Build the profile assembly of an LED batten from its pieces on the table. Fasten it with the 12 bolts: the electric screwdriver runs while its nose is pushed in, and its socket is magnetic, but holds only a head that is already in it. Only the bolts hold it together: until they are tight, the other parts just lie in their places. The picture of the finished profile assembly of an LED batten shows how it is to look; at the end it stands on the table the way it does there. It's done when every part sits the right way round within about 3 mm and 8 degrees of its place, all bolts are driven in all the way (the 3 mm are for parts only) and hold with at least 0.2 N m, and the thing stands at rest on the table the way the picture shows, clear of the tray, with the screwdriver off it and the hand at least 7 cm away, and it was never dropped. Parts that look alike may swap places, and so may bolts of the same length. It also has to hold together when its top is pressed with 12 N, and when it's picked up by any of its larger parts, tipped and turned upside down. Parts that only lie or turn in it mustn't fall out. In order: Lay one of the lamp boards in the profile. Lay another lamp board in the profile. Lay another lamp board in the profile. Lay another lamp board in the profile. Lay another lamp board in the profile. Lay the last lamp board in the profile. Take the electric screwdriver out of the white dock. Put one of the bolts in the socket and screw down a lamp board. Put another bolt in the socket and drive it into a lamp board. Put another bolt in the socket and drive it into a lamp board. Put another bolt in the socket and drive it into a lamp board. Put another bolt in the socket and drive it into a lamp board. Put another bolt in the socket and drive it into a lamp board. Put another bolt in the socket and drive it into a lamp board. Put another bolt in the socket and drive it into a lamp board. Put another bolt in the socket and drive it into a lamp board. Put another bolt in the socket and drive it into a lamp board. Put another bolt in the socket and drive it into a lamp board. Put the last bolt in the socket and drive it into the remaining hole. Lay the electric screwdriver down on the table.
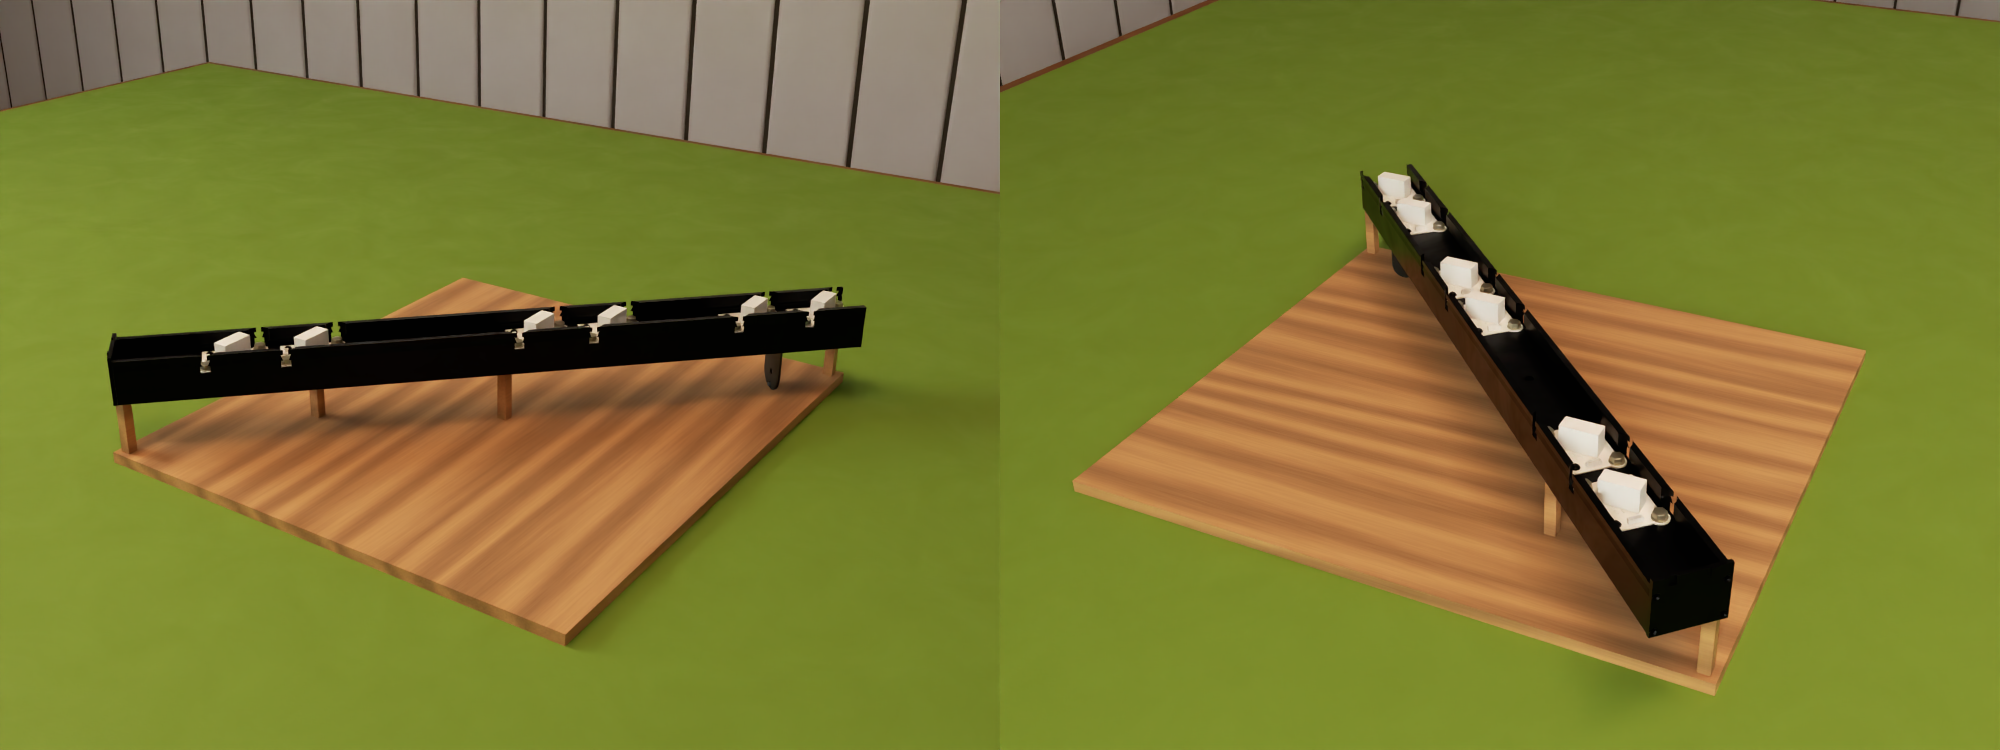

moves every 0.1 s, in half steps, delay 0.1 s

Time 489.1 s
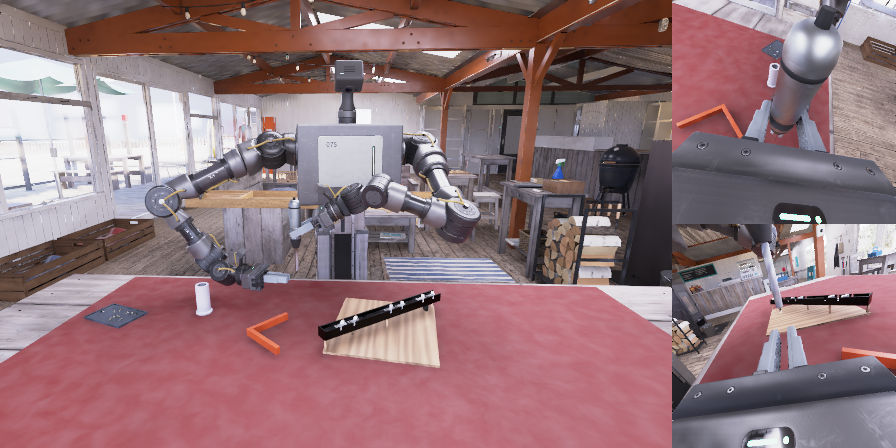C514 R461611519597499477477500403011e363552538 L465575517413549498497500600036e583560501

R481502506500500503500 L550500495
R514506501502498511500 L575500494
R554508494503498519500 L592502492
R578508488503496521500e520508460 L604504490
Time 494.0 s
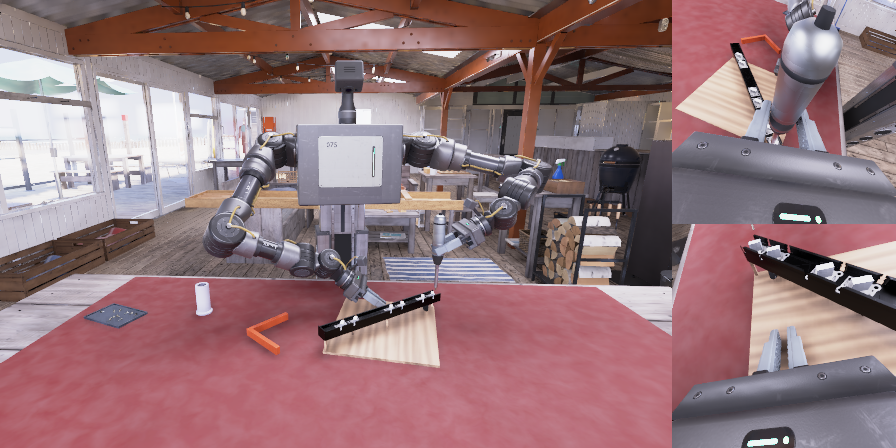C514 R535629508580558488486500401011e422569494 L570584506413549498497500600036e664536562

hold
hold
hold
Re484528528
hold
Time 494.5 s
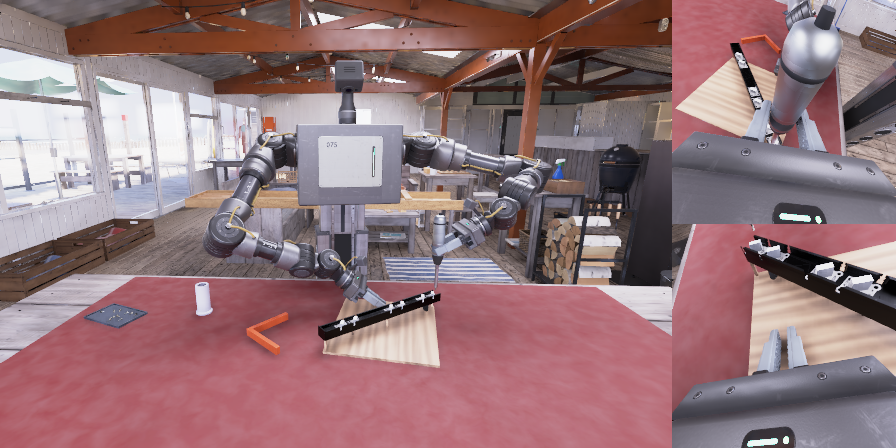C514 R535629508581558488486500401011e421571495 L570584506413549498497500600036e664536562

hold
hold
hold
hold
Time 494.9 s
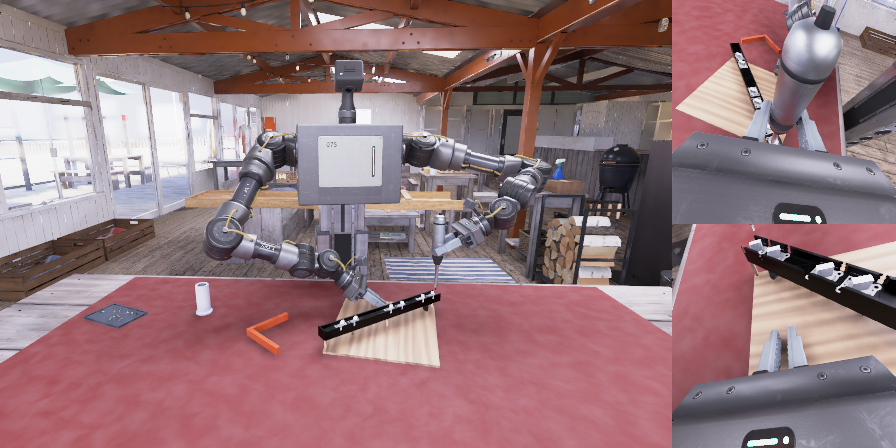C514 R535629508581558488486500401011e419573497 L570584506413549498497500600036e664536562

hold
hold
hold
hold
hold
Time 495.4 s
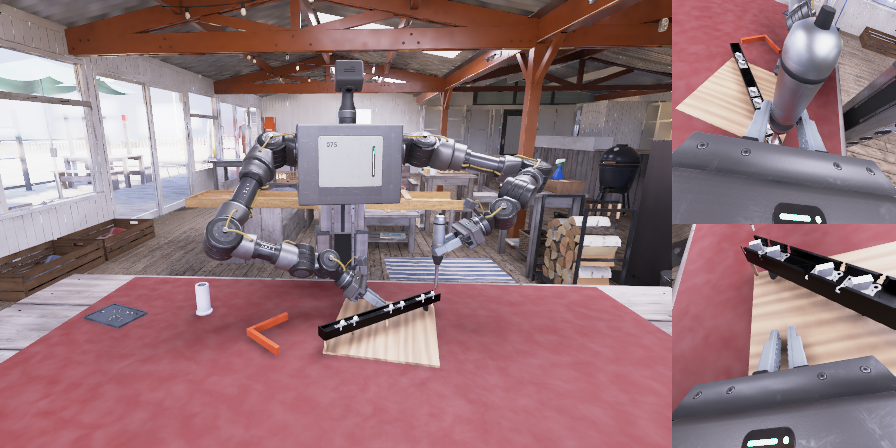C514 R535629508581558488486500401011e419573497 L570584506413549498497500600036e664536562

R497506500
hold
hold
R499508499
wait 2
R497506500
hold
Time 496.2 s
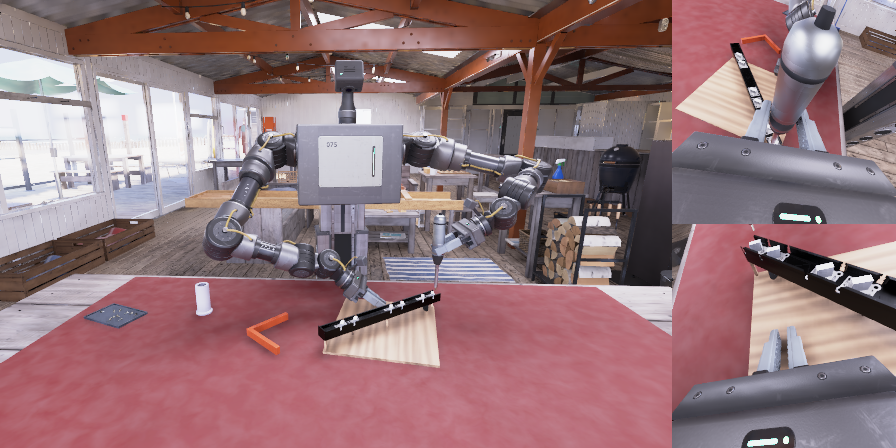C514 R535629508581558488486500401011e419572497 L570584506413549498497500600036e664536562

R497508500 L499500499
L493504490503500503500
L488510484506500503500
L487514480508500506500
